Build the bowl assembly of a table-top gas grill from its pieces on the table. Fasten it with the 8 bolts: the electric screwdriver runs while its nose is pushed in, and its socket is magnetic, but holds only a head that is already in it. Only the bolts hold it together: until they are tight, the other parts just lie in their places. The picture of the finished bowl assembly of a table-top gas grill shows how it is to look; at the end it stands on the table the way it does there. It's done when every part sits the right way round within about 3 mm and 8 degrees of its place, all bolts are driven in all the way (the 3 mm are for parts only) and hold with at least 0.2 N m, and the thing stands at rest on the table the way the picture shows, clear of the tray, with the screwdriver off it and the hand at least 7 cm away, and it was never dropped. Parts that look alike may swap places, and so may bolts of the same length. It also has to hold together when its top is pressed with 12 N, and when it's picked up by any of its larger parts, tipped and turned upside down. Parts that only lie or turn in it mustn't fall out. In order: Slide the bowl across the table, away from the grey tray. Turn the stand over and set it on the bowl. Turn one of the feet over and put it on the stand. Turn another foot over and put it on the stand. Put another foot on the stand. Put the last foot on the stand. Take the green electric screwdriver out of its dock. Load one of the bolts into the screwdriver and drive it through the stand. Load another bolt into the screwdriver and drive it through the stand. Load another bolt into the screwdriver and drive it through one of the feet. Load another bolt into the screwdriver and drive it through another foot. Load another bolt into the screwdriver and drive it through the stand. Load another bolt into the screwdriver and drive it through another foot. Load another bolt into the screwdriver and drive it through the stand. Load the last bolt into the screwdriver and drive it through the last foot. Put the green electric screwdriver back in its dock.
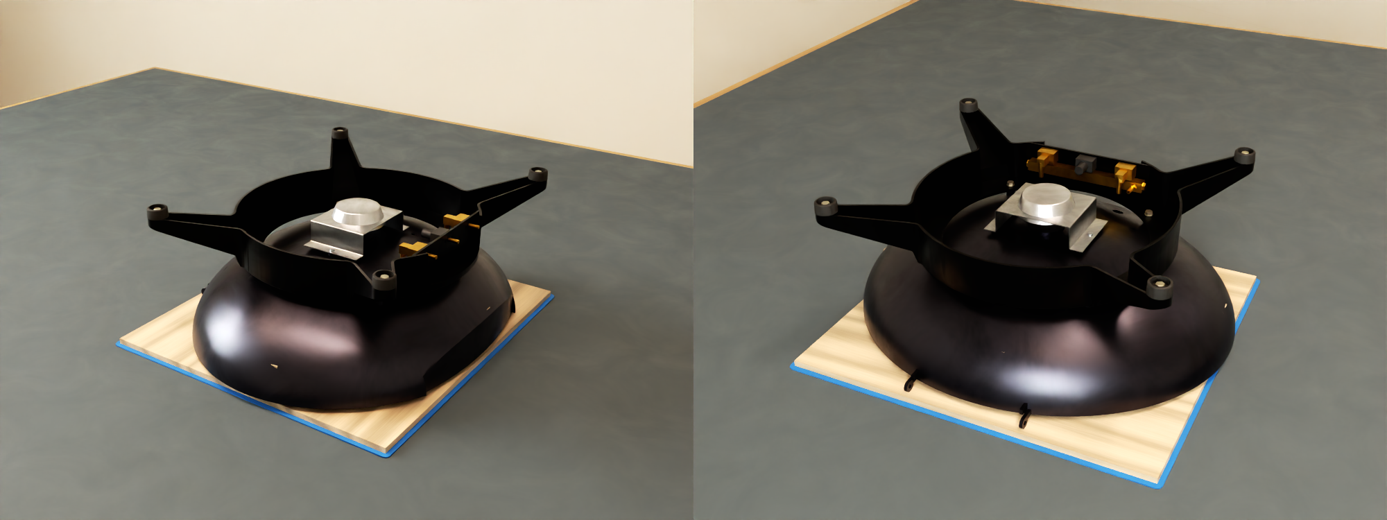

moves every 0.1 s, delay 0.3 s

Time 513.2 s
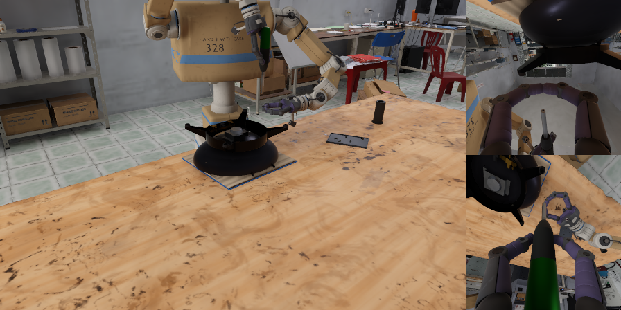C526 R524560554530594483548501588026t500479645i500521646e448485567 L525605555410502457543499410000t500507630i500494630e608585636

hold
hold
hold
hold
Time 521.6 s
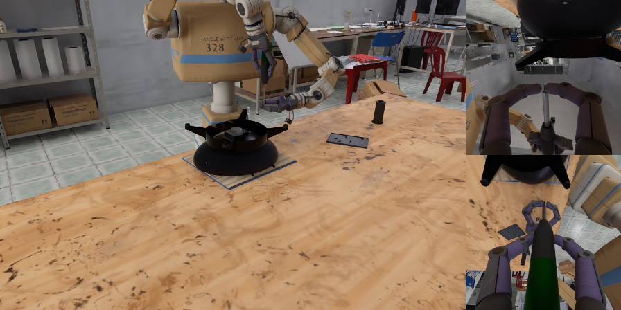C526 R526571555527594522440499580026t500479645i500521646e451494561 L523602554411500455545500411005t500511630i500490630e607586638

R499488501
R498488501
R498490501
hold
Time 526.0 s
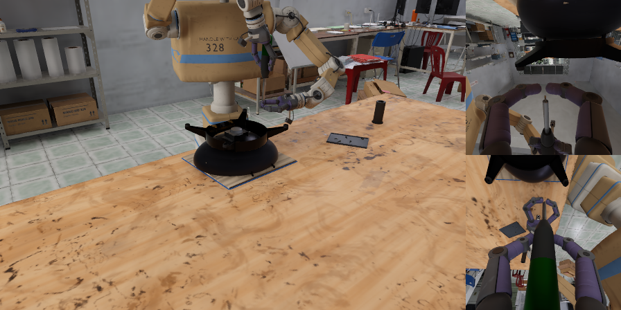C526 R526565555527594522440499580026t500479645i500521646e451492562 L523602554411500455545500411006t500512630i500489630e607586638

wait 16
L500498501
R496496500 L503498502
R493494498500502500500 L506498504
R485493494500505500500 L513496505498503497500
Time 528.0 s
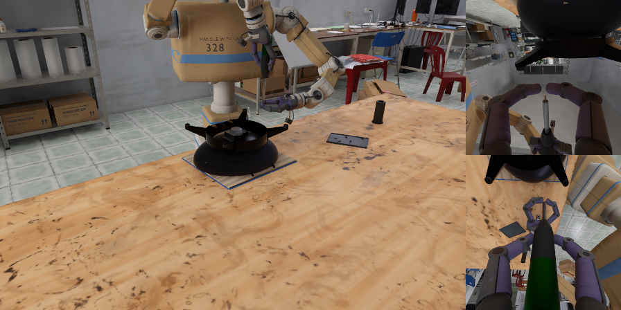C526 R526565555527594522440499580026t500479645i500521646e451492562 L523602554411500455545500411006t500512630i500489630e607586638

R477493491499507500500 L521494506496507494500
R467495485499510501500 L529493504493512488500
R460496481499513501500e465493494 L532492503491515484500
R455498478500516501500 L536491502489519481500
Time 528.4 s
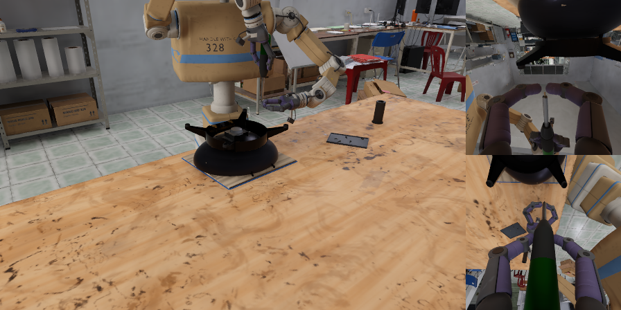C526 R524564554527594521442498581026t500479645i500521646e448491562 L526602556410501456544499410006t500512630i500489630e609584639

R453499479500516500500 L536493502488521480500
R454498480499515500500 L536495501488521479500
R453497480499515501500 L537497502487522478500
R452497479500515501500 L538498502487522478500
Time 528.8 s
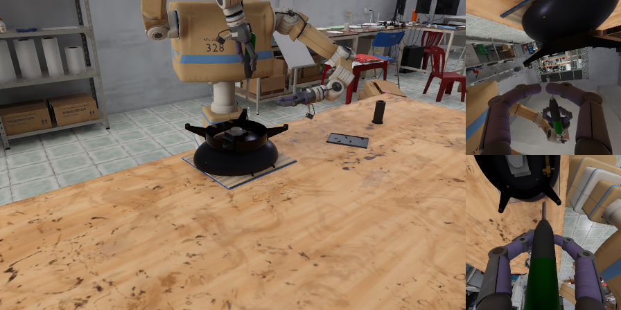C526 R509564546530594515457499590026t500479645i500521646e433488559 L540600557405516474523481405006t500512630i500489630e617571631

R453499479500515500500e463502503 L537500502488522478500
R453499479500516499500 L537501502487522477500
R453498481500516499500 L535501502487522477500
R454498481500515499500 L535503503487522477500
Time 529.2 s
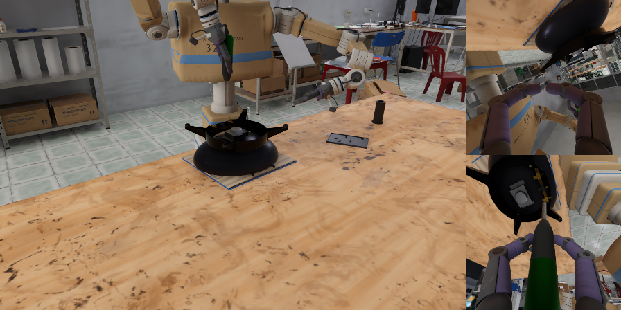C526 R493564538532594508475500597026t500479645i500521646e416488558 L553600558407536493492464407006t500512630i500489630e618552617

R456499480500515499500 L536505503487523476500
R462501482500513499500 L536508503487523476500
R470502486500510499500 L535510503487522477500
R481502491500506500500 L535513504487521478500
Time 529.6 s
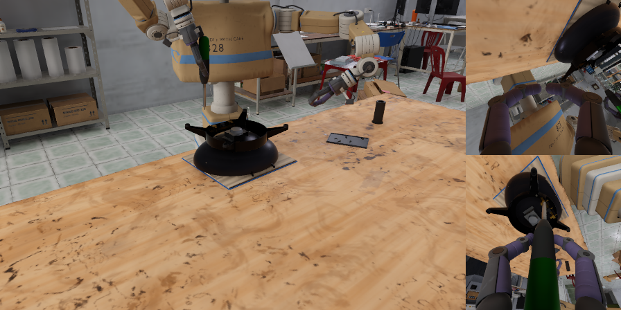C526 R474564530535594501497500600025t500479645i500521646e399491560 L568602559422562510456456422006t500512630i500489630e611534604

R489501495499504500500 L536515504487522477500
R496500499 L536517504487522478500
L536519505487521478500e507499507
Re503502496 L532522505488519480500
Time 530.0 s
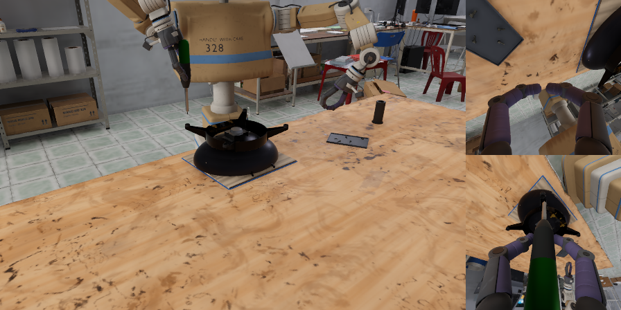C526 R459565522536593495514499599025t500479645i500521646e390494562 L586607560453587515420465452006t500512630i500489630e607524602

L529524505489517481500
L522524504492514485500e508513507
R500496501500500500500 L515518502494509490500
L509515502497505495500
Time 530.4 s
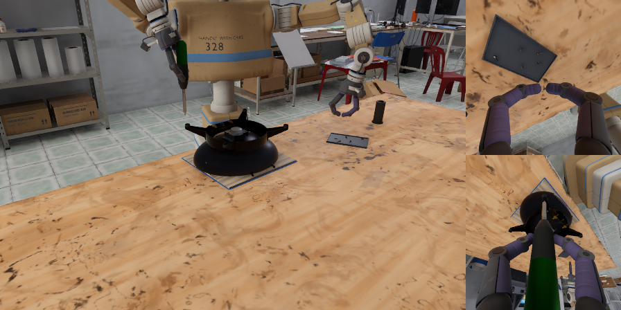C526 R458566521536593494516500599025t500479645i500521646e389494562 L601616561484598508403485483006t500512630i500489630e610522605

L503509502498502498500
L500505502
hold
hold
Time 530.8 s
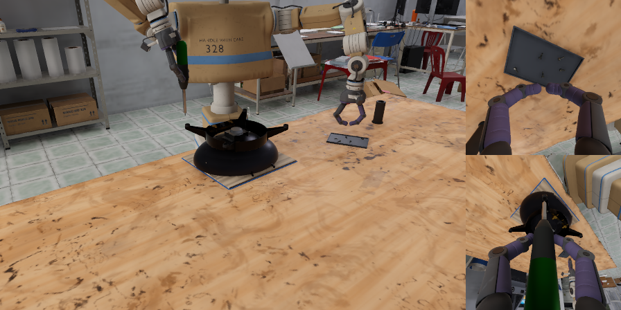C526 R458566521536593494516500599025t500479645i500521646e389496562 L609625561499600501400499499006t500512630i500489630e613526608

hold
hold
hold
hold
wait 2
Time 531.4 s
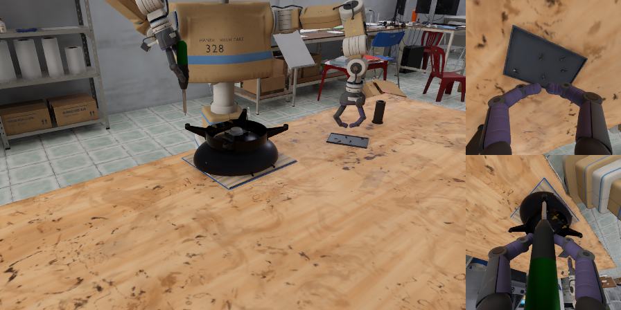C526 R458566521536593494516500599025t500479645i500521646e389496562 L609626561500600500400500499006t500512630i500489630e613527608

hold
hold
hold
hold
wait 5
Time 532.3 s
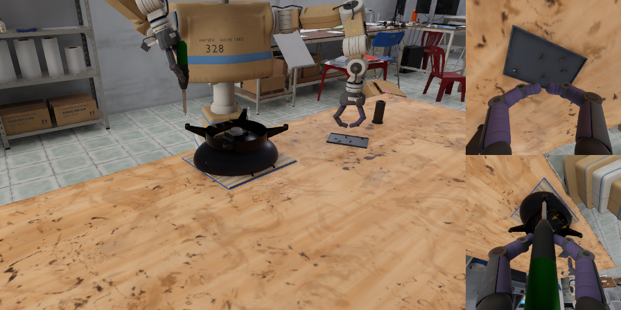C526 R458566521536593494516500599025t500479645i500521646e389496562 L609626561500600500400500499006t500512630i500489630e613527608

hold
hold
hold
hold
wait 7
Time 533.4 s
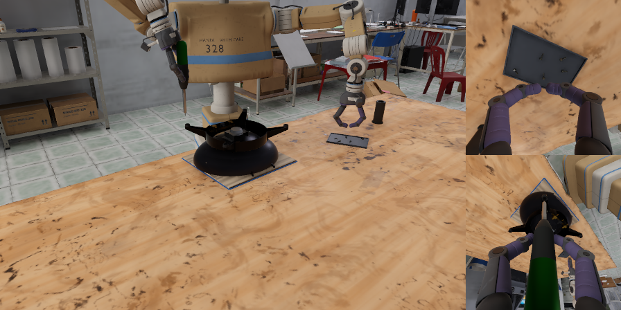C526 R458566521536593494516500599025t500479645i500521646e389496562 L609626561500600500400500499006t500512630i500489630e613527608

hold
hold
hold
hold
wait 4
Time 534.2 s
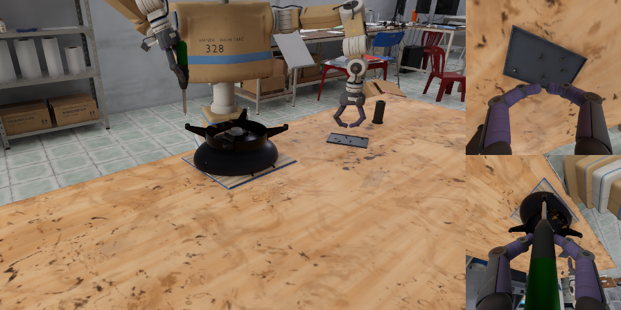C526 R458566521536593494516500599025t500479645i500521646e389496562 L609626561500600500400500499006t500512630i500489630e613527608

R500499501
R501502501
R502506501
R503509501
R503510500
R502510501
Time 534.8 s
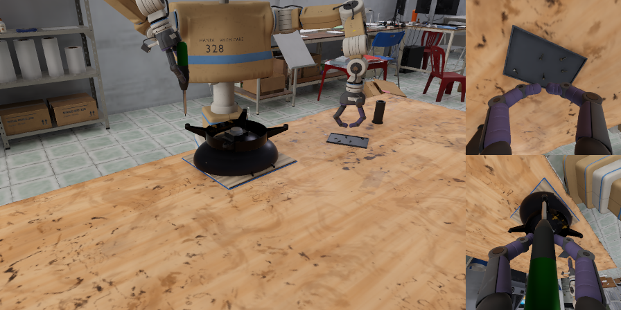C526 R458567521536593494516500599025t500479645i500521646e389496562 L609626561500600500400500499006t500512630i500489630e613527608

R501508501
R500506501e500508492
R500503501
hold
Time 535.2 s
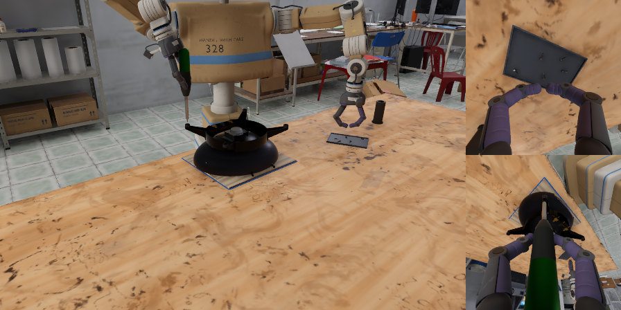C526 R460572521536593494516500599025t500479645i500521646e390498560 L609626561500600500400500499006t500512630i500489630e613527608

R499500502
hold
hold
hold
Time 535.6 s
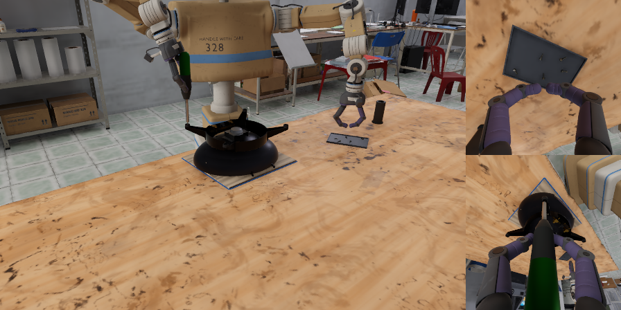C526 R460574521536593494516500599025t500479645i500521646e389500558 L609626561500600500400500499006t500512630i500489630e613527608

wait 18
R499498502
R499499502
R499500502
R500500501
R500500501
hold
hold
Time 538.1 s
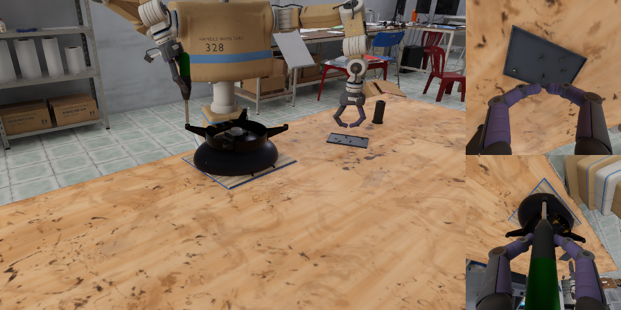C526 R460575521536593494516500599025t500479645i500521646e389501558 L609626561500600500400500499006t500512630i500489630e613527608

hold
hold
hold
hold
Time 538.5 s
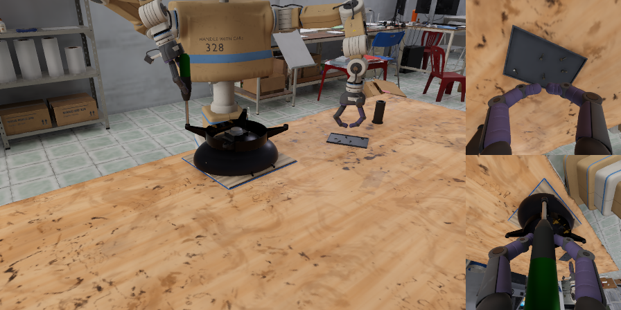C526 R460575521536593494516500599025t500479645i500521646e389501558 L609626561500600500400500499006t500512630i500489630e613527608

hold
hold
hold
hold
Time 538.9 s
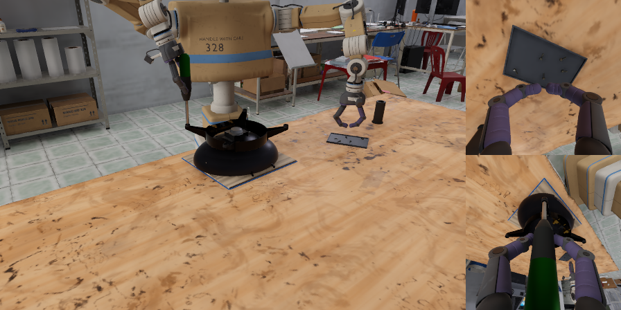C526 R460575521536593494516500599025t500479645i500521646e389501558 L609626561500600500400500499006t500512630i500489630e613527608

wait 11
R499498501
R499499501
hold
hold
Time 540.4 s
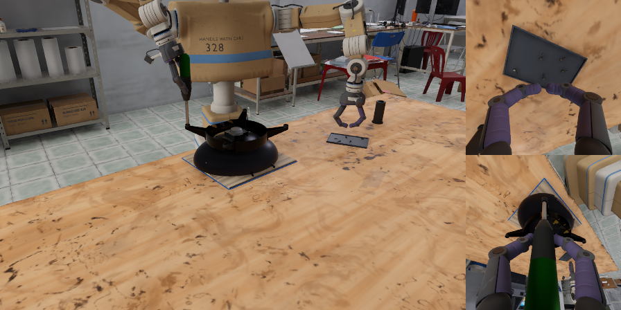C526 R460575521536593494516500599025t500479645i500521646e389501558 L609626561500600500400500499006t500512630i500489630e613527608

R499499502
R499500502
R499501502
hold
hold
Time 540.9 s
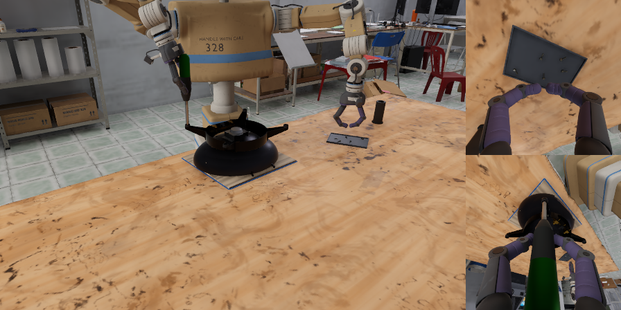C526 R460576521536593494516500599025t500479645i500521646e389501558 L609626561500600500400500499006t500512630i500489630e613527608

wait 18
R500498501
R500497501
R500496501
hold
hold
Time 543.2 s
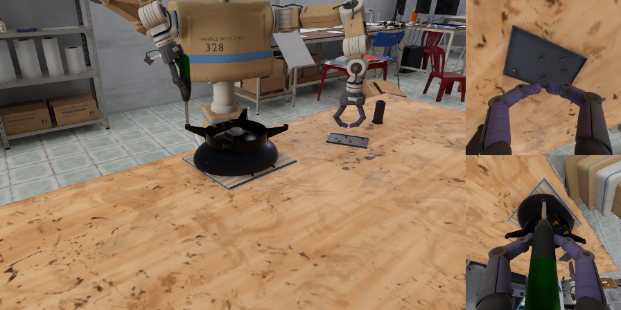C526 R459576521536593494516500599025t500479645i500521646e389502558 L609626561500600500400500499006t500512630i500489630e613527608

hold
R500498501
R500499501
R499500501
R499500501
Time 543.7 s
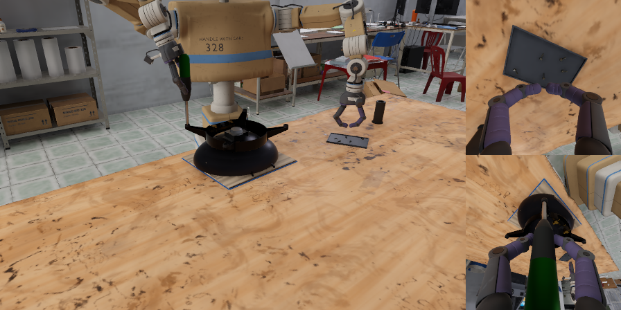C526 R460576521536593494516500599025t500479645i500521646e389501558 L609626561500600500400500499006t500512630i500489630e613527608

hold
hold
hold
hold
hold
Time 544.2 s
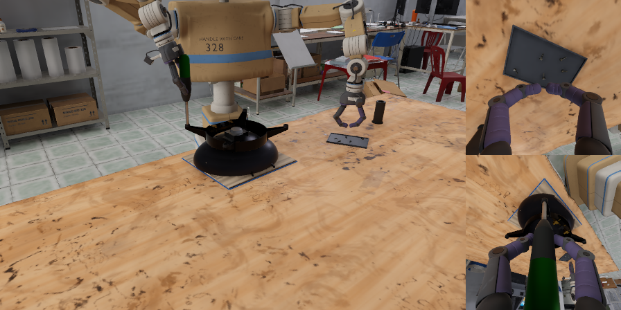C526 R460576521536593494516500599025t500479645i500521646e389502558 L609626561500600500400500499006t500512630i500489630e613527608

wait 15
R500498502
R500497502
R500496501
R499496501
R499496501
R499497501
R500498500
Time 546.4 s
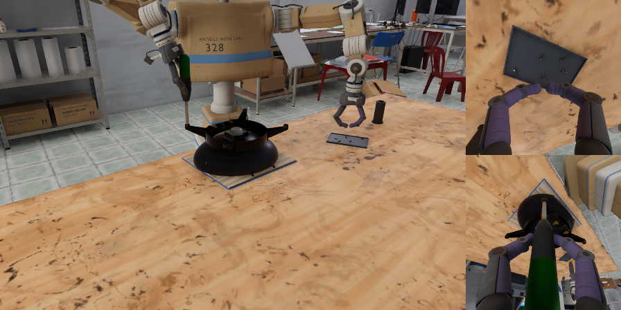C526 R460576521536593494516500599025t500479645i500521646e389502558 L609626561500600500400500499006t500512630i500489630e613527608

R500500501
hold
R499500502
R499500501
hold
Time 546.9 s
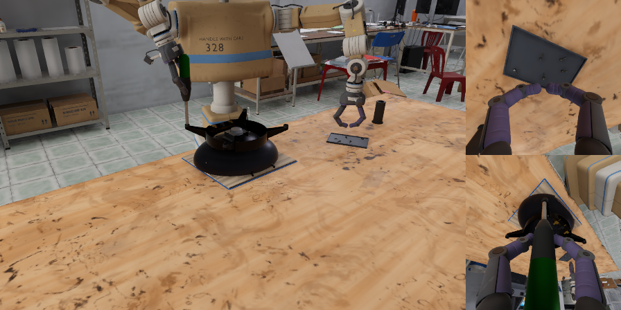C526 R459576521536593494516500599025t500479645i500521646e389502558 L609626561500600500400500499006t500512630i500489630e613527608

hold
hold
hold
hold
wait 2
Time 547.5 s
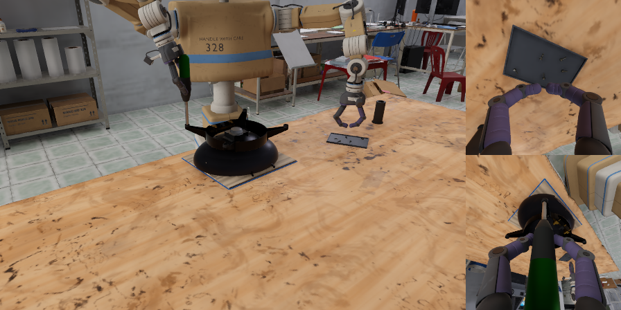C526 R459576521536593494516500599025t500479645i500521646e389502558 L609626561500600500400500499006t500512630i500489630e613527608

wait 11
R499499502
R499497502
R499496502
R500496501
hold
hold
R499498502
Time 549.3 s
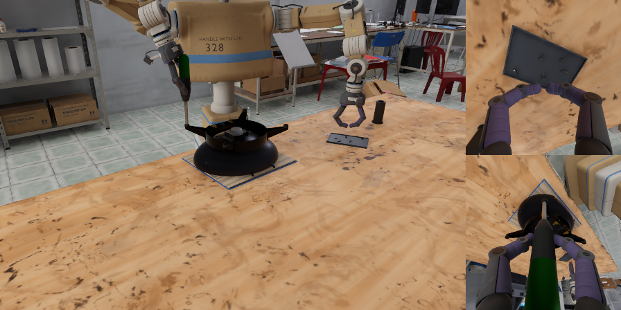C526 R459576521536593494516500599025t500479645i500521646e388502558 L609626561500600500400500499006t500512630i500489630e613527608

R499499501
R499500501
R500500501
hold
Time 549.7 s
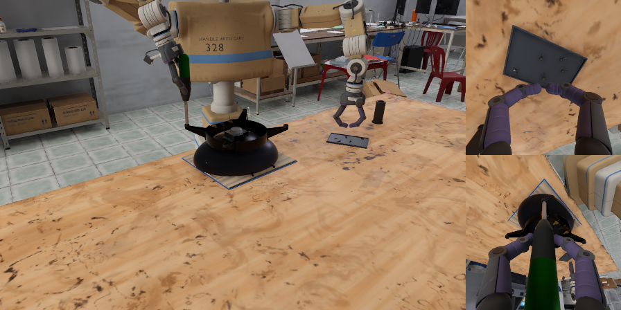C526 R459576521536593494516500599025t500479645i500521646e388502558 L609626561500600500400500499006t500512630i500489630e613527608

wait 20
R499497501
R499496502
R500496501
hold
R501497501
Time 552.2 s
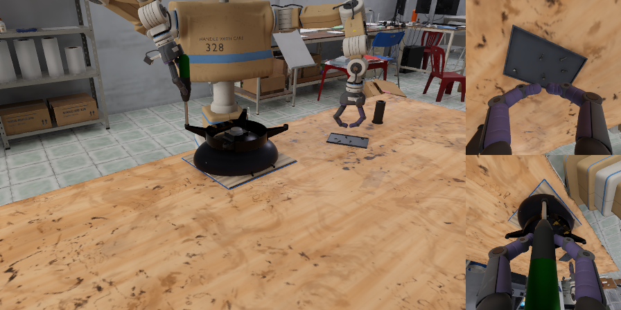C526 R459576521536593494516500599025t500479645i500521646e388502558 L609626561500600500400500499006t500512630i500489630e613527608

hold
R500499502
R500500502
R500500501
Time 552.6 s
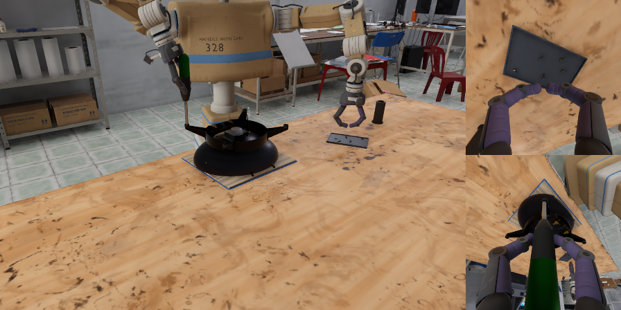C526 R459576521536593494516500599025t500479645i500521646e389502558 L609626561500600500400500499006t500512630i500489630e613527608

R500499501
hold
hold
hold
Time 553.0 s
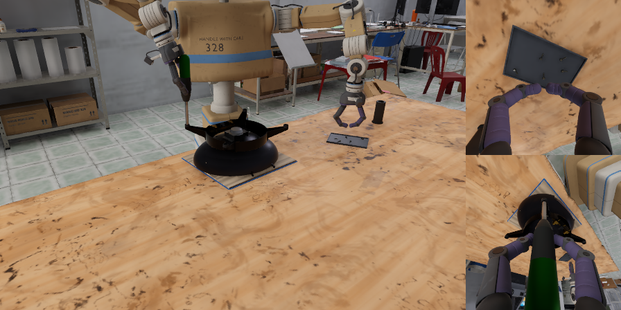C526 R460576521536593494516500599025t500479645i500521646e389502558 L609626561500600500400500499006t500512630i500489630e613527608

hold
hold
hold
hold
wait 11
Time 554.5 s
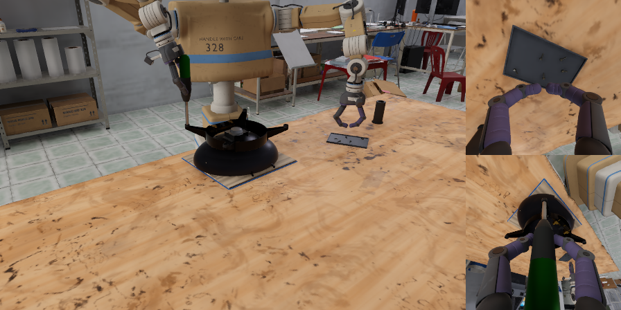C526 R460576521536593494516500599025t500479645i500521646e389502557 L609626561500600500400500499006t500512630i500489630e613527608

hold
R499500501
R499501502
R499502502
R499503502i500462480
R499503501
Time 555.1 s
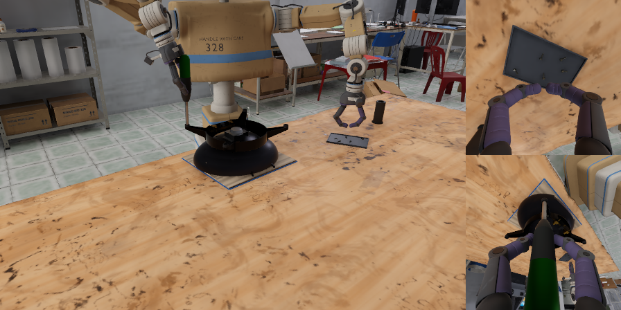C526 R460576521536593494516500599025t500479645i500521645e389502557 L609626561500600500400500499006t500512630i500489630e613527608

hold
R500502500
R500503501
hold
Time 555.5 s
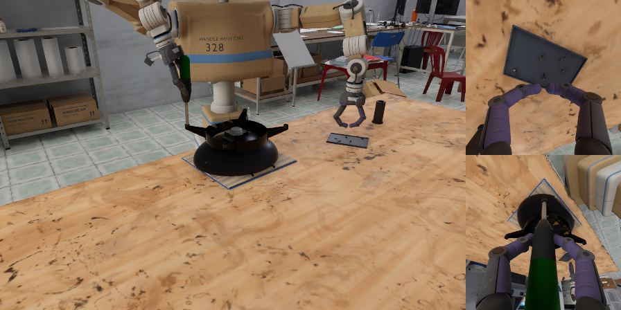C526 R460577521536593494516500599025t500479645i500521645e388502557 L609626561500600500400500499006t500512630i500489630e613527608

hold
hold
R499502501
R498502501
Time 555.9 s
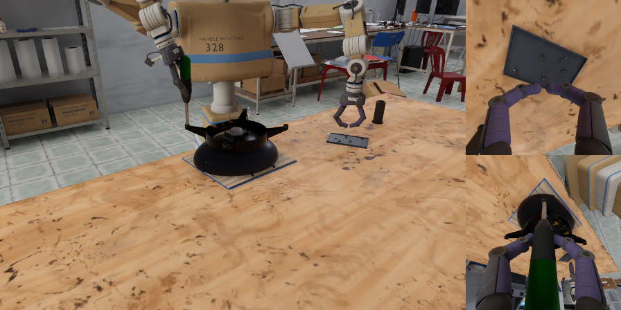C526 R460577521536593494516500599025t500479645i500521645e389503557 L609626561500600500400500499006t500512630i500489630e613527608

R497502501
R496503501
R495503502
R495503502
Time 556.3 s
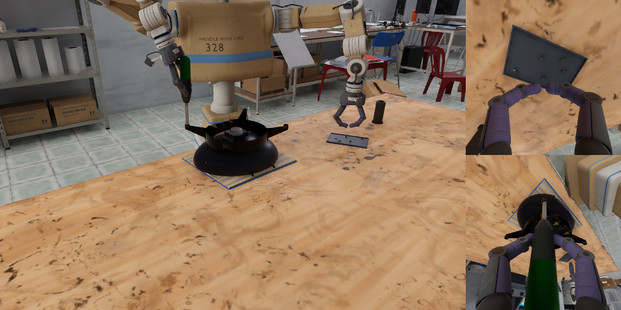C526 R460577521536593494516500599025t500479645i500521645e389503557 L609626561500600500400500499006t500512630i500489630e613527608

R495503502
R495503502
R495503502
R495503502
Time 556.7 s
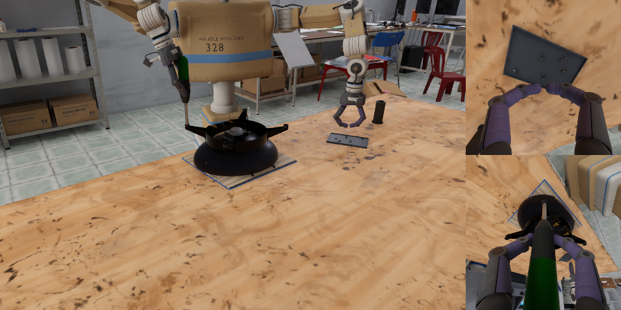C526 R459578521537593494516500599025t500479645i500521645e387503558 L609626561500600500400500499006t500512630i500489630e613527608

hold
hold
hold
hold
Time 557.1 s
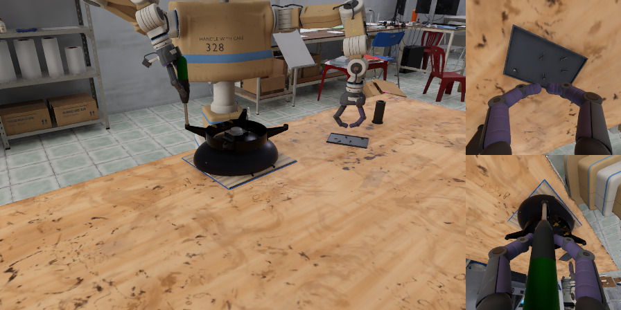C526 R458578521538592494516500599025t500479645i500521645e386504558 L609626561500600500400500499006t500512630i500489630e613527608

hold
hold
hold
hold
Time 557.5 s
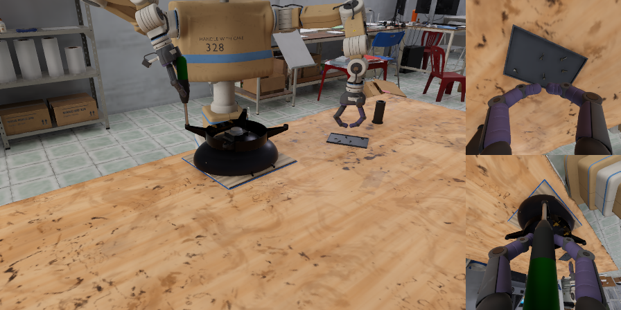C526 R458578521538592494516500599025t500479645i500521645e386504558 L609626561500600500400500499006t500512630i500489630e613527608

hold
hold
hold
hold
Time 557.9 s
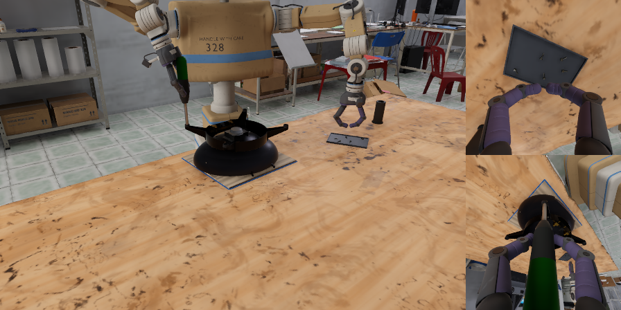C526 R458578521538592494516500599025t500479645i500521645e386504558 L609626561500600500400500499006t500512630i500489630e613527608

hold
hold
hold
hold
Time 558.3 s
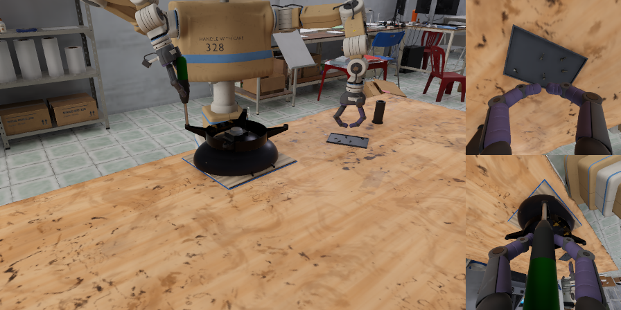C526 R458578521538592494516500599025t500479645i500521645e386504558 L609626561500600500400500499006t500512630i500489630e613527608

hold
hold
hold
hold
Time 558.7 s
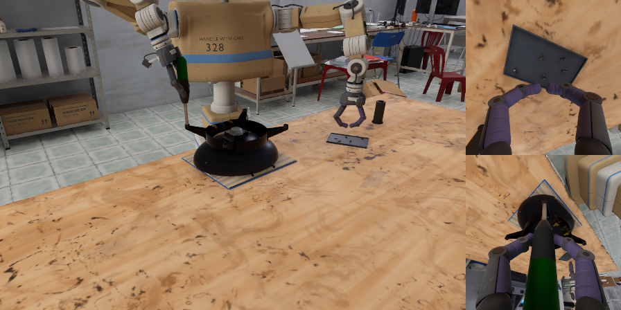C526 R458578521538592494516500599025t500479645i500521645e386504558 L609626561500600500400500499006t500512630i500489630e613527608

R496502502
hold
hold
R497502502
